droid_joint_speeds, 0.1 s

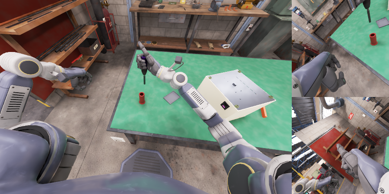R joints 25 47 -64 91 119 -23 18, 488 126 1117, -30 95 13, 94 27 18, 0, tips 65 95 80, 22 34 63, 6 31 58, -11 27 52, -28 40 70. L joints 91 70 -63 112 80 -84 -2, 410 366 992, 0 0 -100, -96 27 0, 6, tips 18 -32 106, 18 -62 108, 6 -43 74, -10 -40 66, -21 -39 59. Torso joints 533. Base. Camera 105 11 1383, 57 7 -82, 13 -99 0

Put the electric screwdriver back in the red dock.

[0.01, -0.32, -0.24, 0.07, -0.04, 0.32, -0.30, 1.00, 0.000, 0.000, 0.000, 0.000, 0.000, 0.000, 0.000, 0.000, 0.000, 0.000, 0.000, 0.000, 0.000, 0.000, 0.000, -0.01, 0.02, 0.02, 0.00, 0.01, -0.01, 0.01, 0.94, 0.000, 0.000, 0.000, 0.000, 0.000, 0.000, 0.000, 0.000, 0.000, 0.000, 0.000, 0.000, 0.000, 0.000, 0.000, -0.007, 0.000, 0.000, 0.00]
